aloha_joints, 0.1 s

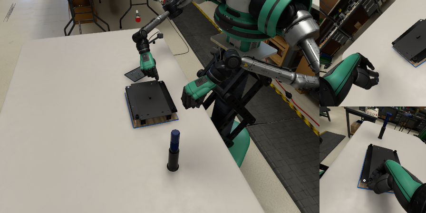R joints 26 50 -39 100 89 -66 -32, 386 -146 84, -32 15 -93, 45 89 -1, 5, tips 15 32 124, 16 60 126, 6 44 64, -10 42 57, -21 41 52. L joints 21 66 -18 125 57 -69 23, 448 249 227, 0 1 -100, -95 32 0, 14, tips 15 -26 124, 15 -68 125, 6 -44 74, -10 -40 66, -21 -39 60. Torso joints 310. Base. Camera 865 750 819, -36 -64 -68, -88 48 1
[0.360, 1.156, -0.323, 2.189, 0.998, -1.201, 0.400, 0.15, 0.015, -0.026, 0.124, 0.015, -0.068, 0.125, 0.006, -0.044, 0.074, -0.010, -0.040, 0.066, -0.021, -0.039, 0.060, 0.455, 0.874, -0.688, 1.751, 1.560, -1.153, -0.566, 0.05, 0.015, 0.032, 0.124, 0.016, 0.060, 0.126, 0.006, 0.044, 0.064, -0.010, 0.042, 0.057, -0.021, 0.041, 0.052, 0.310, 0.000, 0.000, 0.000]

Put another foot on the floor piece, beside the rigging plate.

[0.359, 1.156, -0.322, 2.189, 0.998, -1.201, 0.400, 0.15, 0.015, -0.027, 0.124, 0.015, -0.067, 0.125, 0.006, -0.044, 0.074, -0.010, -0.040, 0.065, -0.021, -0.039, 0.059, 0.413, 0.878, -0.702, 1.787, 1.531, -1.112, -0.551, 0.00, 0.016, 0.040, 0.122, 0.017, 0.052, 0.123, 0.006, 0.044, 0.064, -0.011, 0.042, 0.058, -0.021, 0.041, 0.053, 0.310, 0.000, 0.000, 0.000]
